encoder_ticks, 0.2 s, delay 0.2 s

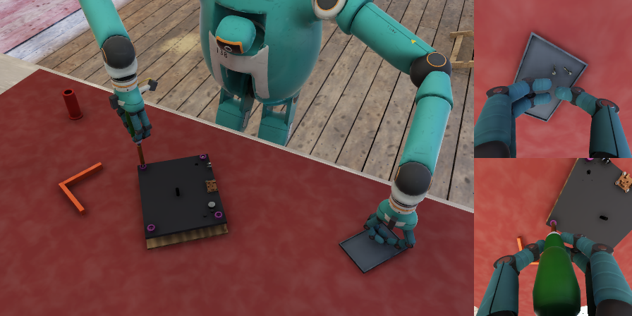R joints 114 45 -106 85 112 -67 -16, 522 -108 190, 2 0 -100, 32 95 0, 19, tips 0 -18 145, 12 19 146, -12 16 146. L joints 43 77 -46 68 -93 72 79, 440 567 26, 0 0 -100, 17 99 0, 4, tips 0 11 129, 12 -10 131, -12 -10 130. Torso joints 475. Base. Camera 1147 494 918, -64 -31 -70, -44 90 1
3340,2558,844,3010,3321,1281,1867,19,0,-18,145,12,19,146,-12,16,146,2536,2920,1519,2823,986,2870,2951,4,0,11,129,12,-10,131,-12,-10,130,475,0,0,2048

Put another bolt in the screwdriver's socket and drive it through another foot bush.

3335,2556,844,3008,3317,1284,1868,4,0,4,135,12,-2,137,-12,0,139,2535,2920,1519,2823,986,2870,2951,5,0,12,129,12,-11,131,-12,-10,131,475,0,0,2048
